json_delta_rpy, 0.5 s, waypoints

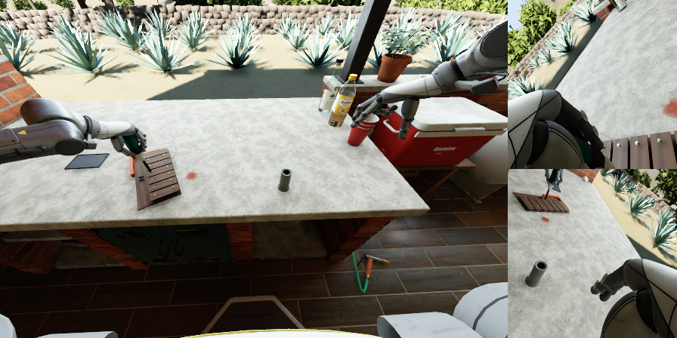R 538 -378 281, 0 0 -100, 64 77 0, 104, tips 9 -10 133, 26 112 135, 7 112 136, -11 43 71. L 634 406 150, 15 6 -99, -84 53 -9, 23, tips 15 -31 133, 25 -68 135, 6 -74 136, -12 -64 131. Base. Camera 134 -4 552, 69 -3 -72, -4 -100 0

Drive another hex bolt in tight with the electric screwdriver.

{"right": {"position": {"x": 0.6, "y": 0.3, "z": -0.2}, "rotation": {"roll": 0.1, "pitch": 0.0, "yaw": 0.0}, "thumb": {"thumb_x": 0.4, "thumb_y": 0.0, "thumb_z": 0.6}, "index": {"index_x": 0.2, "index_y": 0.1, "index_z": -0.4}, "middle": {"middle_x": 0.0, "middle_y": 0.1, "middle_z": 0.0}, "ring": {"ring_x": 0.0, "ring_y": -0.3, "ring_z": -0.8}}, "left": {"position": {"x": 0.0, "y": -0.3, "z": -6.3}, "rotation": {"roll": 0.0, "pitch": 0.1, "yaw": 0.0}, "grip": 0.08, "thumb": {"thumb_x": 7.0, "thumb_y": -27.0, "thumb_z": -9.0}, "index": {"index_x": -1.8, "index_y": 12.6, "index_z": -4.3}, "middle": {"middle_x": 0.7, "middle_y": 13.1, "middle_z": -5.0}, "ring": {"ring_x": 0.2, "ring_y": 3.4, "ring_z": -1.3}}, "base": {"forward": -0.1, "left": -0.3, "turn_left": 0.0}}
